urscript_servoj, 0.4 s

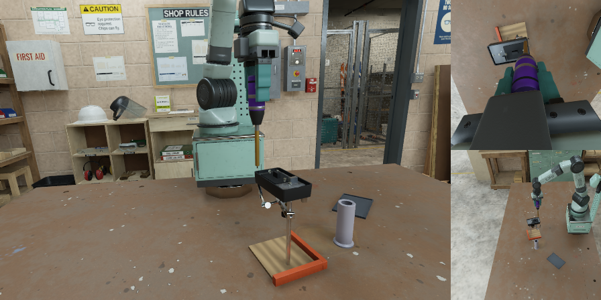R joints -32 10 -25 111 5 60 79, 388 40 378, -1 0 -100, -96 -27 1, 36. Camera 917 -73 391, -97 7 -24, 8 100 -4
servoj([-0.5614, 0.1802, -0.4330, 1.9425, 0.0889, 1.0394, 1.3832])
rq_move(156)

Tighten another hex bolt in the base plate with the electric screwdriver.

servoj([-0.5562, 0.1729, -0.4365, 1.9330, 0.0842, 1.0557, 1.3776])
rq_move(183)
